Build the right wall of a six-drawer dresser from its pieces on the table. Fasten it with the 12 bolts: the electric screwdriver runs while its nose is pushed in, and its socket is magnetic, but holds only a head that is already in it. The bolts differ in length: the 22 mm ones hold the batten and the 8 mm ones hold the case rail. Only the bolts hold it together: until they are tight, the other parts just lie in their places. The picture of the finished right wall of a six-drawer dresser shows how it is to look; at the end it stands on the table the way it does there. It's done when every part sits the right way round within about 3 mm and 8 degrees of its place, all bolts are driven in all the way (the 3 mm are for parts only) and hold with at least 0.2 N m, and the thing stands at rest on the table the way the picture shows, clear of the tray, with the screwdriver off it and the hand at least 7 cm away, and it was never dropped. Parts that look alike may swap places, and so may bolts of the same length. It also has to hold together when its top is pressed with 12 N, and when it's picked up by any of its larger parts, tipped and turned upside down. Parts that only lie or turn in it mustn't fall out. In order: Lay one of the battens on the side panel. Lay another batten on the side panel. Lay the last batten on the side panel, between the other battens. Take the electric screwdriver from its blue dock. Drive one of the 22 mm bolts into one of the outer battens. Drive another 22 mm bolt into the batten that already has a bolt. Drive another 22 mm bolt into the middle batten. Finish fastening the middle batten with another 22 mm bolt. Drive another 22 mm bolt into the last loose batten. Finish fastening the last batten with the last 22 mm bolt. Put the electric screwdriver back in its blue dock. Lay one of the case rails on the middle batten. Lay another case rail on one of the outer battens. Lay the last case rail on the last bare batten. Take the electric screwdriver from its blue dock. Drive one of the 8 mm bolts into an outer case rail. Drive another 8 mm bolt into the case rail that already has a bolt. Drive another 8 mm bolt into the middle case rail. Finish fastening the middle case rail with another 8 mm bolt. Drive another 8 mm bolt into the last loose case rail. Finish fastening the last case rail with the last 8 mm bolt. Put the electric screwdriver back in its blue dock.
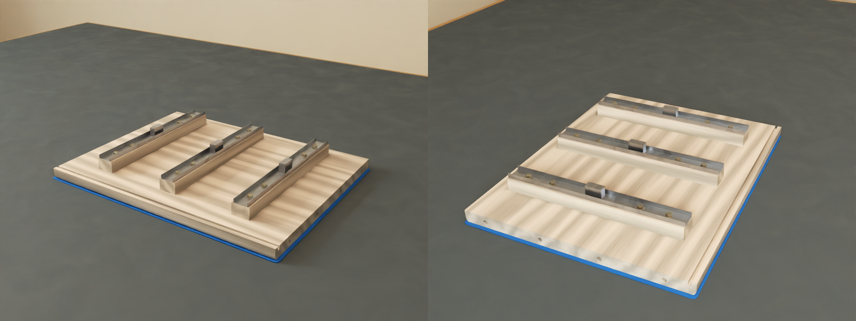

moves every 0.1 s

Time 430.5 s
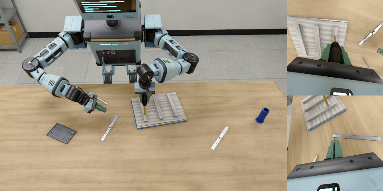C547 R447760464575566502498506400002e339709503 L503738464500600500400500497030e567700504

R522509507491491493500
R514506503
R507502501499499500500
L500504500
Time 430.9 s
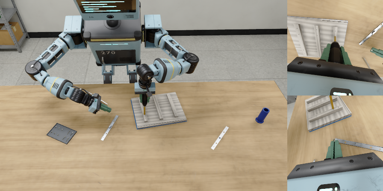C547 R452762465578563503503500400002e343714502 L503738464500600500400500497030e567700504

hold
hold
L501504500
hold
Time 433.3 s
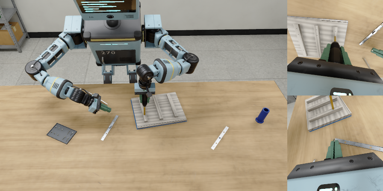C547 R452762465578563503503500400002e343714502 L503739464500600500400500497030e567701504

hold
hold
hold
hold
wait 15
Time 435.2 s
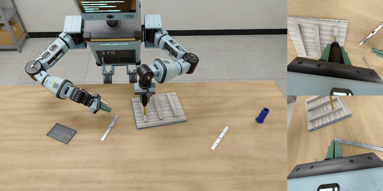C547 R452762465578563503503500400002e343714502 L502739464500600500400500497030e567701504

L500499499
L500487499e499489499
L498477499500500502500e502479500
L493469500499500507500
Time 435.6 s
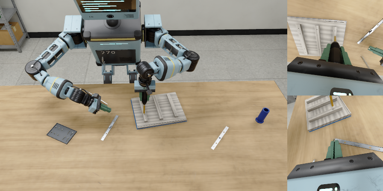C547 R452762465578563503503501400002e343713502 L502733463498600500400498497030e567696504

L486475502500500514500e506492504
L476486502499500522500
L470499503499500528500
R500501500 L468504503499500530500
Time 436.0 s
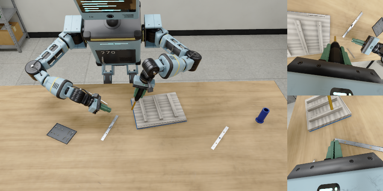C547 R452762465578563503503500400002e343713502 L491728464465594499406465498029e571698507

L469506503499500530500
L469509503499500530500
L473511502499500525500
L480512501499500515500
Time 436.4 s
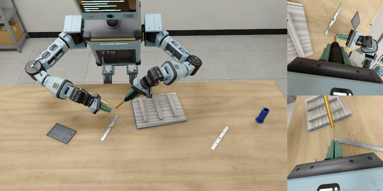C547 R452762465578563503503500400002e343713502 L479732465432573498427432498029e574712513

L488510500500500506500
L494504500
L499501500
hold
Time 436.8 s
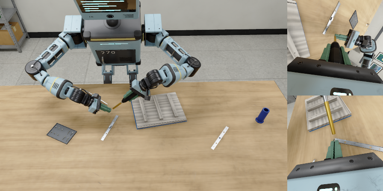C547 R452762465578563503503500400002e343713502 L477734465430572498428430498029e573715514

hold
L500500500500500501500
hold
hold
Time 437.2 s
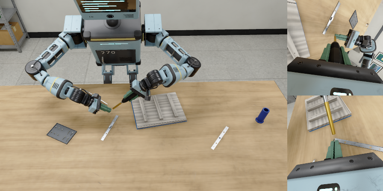C547 R452762465578563503503500400002e343713502 L477734465430571498429430498029e574715514

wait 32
R501499500
R504497499
R505496498
R505496498
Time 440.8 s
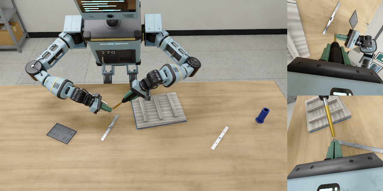C547 R454761464578563503504500400002e344713501 L477734465430571498429430498029e574715514

R503496499
R503497500
R503497500
R502498501
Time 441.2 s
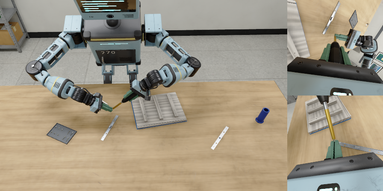C547 R455760464577563503503501400002e345712500 L477734465430571498429430498029e574715514

R502499501
R502500499
R503500498500500500500
R503500500500500501500
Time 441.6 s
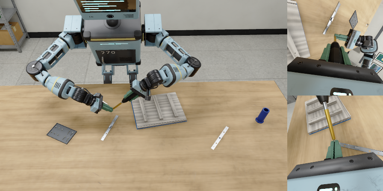C547 R455760464577564503503501400002e345712500 L477734465430571498429430498029e574715514

R502499502500500503500 L499500501501499500500
R501498501500500507500e506485492 L498500501505495501500
R500497500500500510500 L498500500511490501500
R500496499499500511500 L498500500517483502500
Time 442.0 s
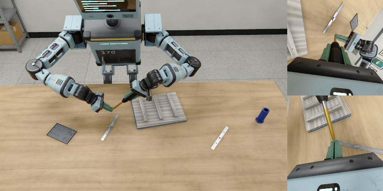C547 R455760464569572503503501400002e347707497 L477734465430571498430431483029e574714514

R500497500499500509500 L498501501522478502500
R501498500500500505500 L498501501524476501500
L499501501525476501500
L499501501525475501500
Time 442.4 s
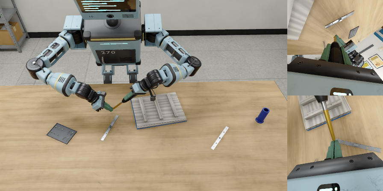C547 R455760464564577503503501400001e350703495 L477734465430571498445444437029e574714514

L499501501525475502500
L499501501525476502500
L499501501525477501500
L499501502522479501500
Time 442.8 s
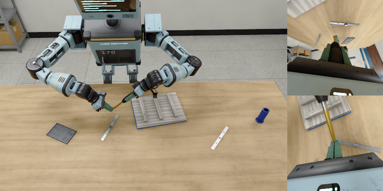C547 R455760464564577503503501400001e350703495 L477734465429571499474472408029e574713514

L499501502517484501500
L499500502509492501500
L499500502503498500500
hold
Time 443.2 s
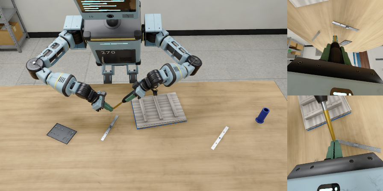C547 R455760464564577503503501400002e350703495 L478734465429571498486482403029e575713514

R500499500
hold
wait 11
R501500500500500500514
R501500500500500500507
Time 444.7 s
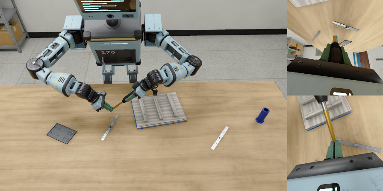C547 R455759464564577503503501400008e350703495 L477735465429571498485483403029e575713514

hold
hold
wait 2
R499499500
R492494498499499500500
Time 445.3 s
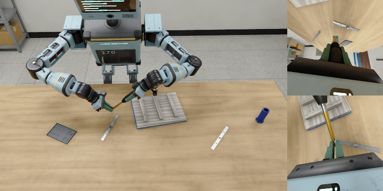C547 R455759464564577503504501400007e350703495 L477735465429571499485483403029e575713514

R482489496498498501500 L501499500500501500500
R469492487495493506500 L507493503497505497500
R460499477492488510500 L513486507492510492500
R457505473490485512500 L517484513486518486500
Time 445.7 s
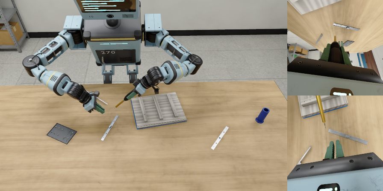C547 R441757457556583503516493402007e345701497 L481731467435576500473477407029e575710514

R457509474490484513500e497491501 L518487518482526481500
R456508473490484513500 L518489521481531478500
R454506471491483513500 L518491522482534477500e496475491
R455506471492483513500 L518493520485535478500
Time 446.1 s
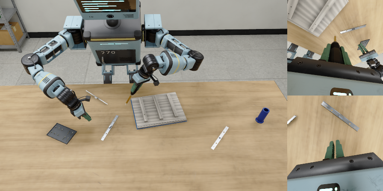C547 R421761445539592502542485411007e344698498 L489727476463593500427471439029e575701511

R457507471493482514500 L519494519489536478500
R457507472494482514500 L518497518492536478500
R457507471494482513500 L517500517495534479500
R455508470495481513500 L513503514497527484500e493485494
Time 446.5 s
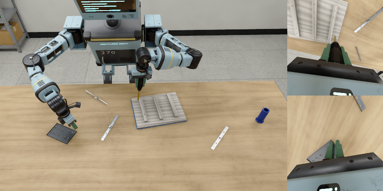C547 R402764433519598502567488427007e347697496 L496726484494600501401494486029e571694507

R455508471496481514500 L508504509498518490500e498483498
R461507475497484512500e515497491 L504503505500509495500
R468507479498486510500
R478508485498490508500
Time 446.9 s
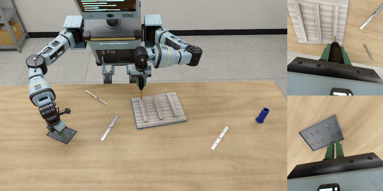C547 R386767423503600501583498445007e353696492 L498728486501600500400501498029e570689507

R487513493499494505500
R495506496499497502500
hold
R500501500
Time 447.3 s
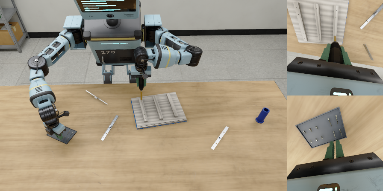C547 R384769422500600500586500448007e355697491 L498728486500600501400501498029e570689507

hold
hold
hold
hold
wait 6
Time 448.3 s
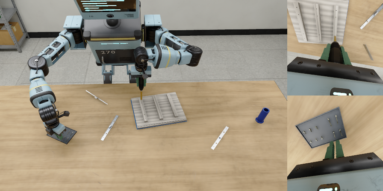C547 R384770422500600500586500448007e355697491 L498728486500600501400500498029e570689507

hold
hold
hold
hold
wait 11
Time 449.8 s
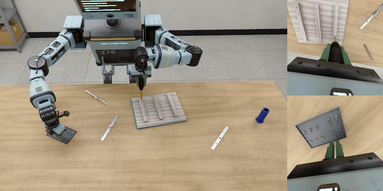C547 R384770422500600500586500448007e355697491 L498728486500600501400500498029e570689507

hold
hold
hold
hold
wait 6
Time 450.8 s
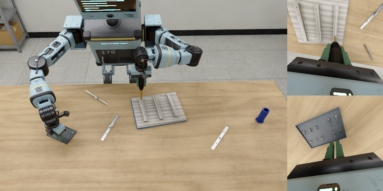C547 R384770422500600500586500448007e355697491 L498728486500600501400500498029e570689507

hold
hold
hold
hold
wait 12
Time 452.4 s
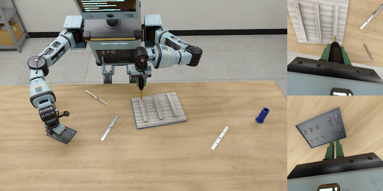C547 R384770422500600500586500448007e355697491 L498728486500600501400500498029e570689507

hold
hold
R501503503 L500502502
R503510507 L501507505
R504514508 L501510506
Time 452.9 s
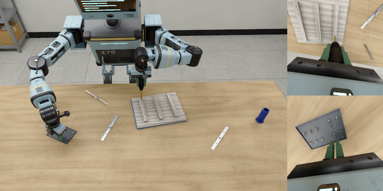C547 R384772423500600500585500448007e354698492 L498729487501600501400501498029e571690507

R505513506 L501509503
R504510504 L500506501
R502510502 L500505501
R501507501 L500503500
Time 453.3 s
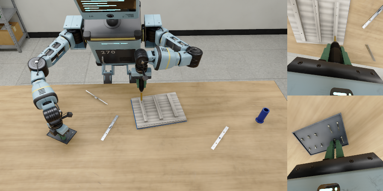C547 R386777425500600500586500448007e354700492 L498733488500600500400500498029e571692507

L500502500
R500500500 L500502499
hold
L500503500
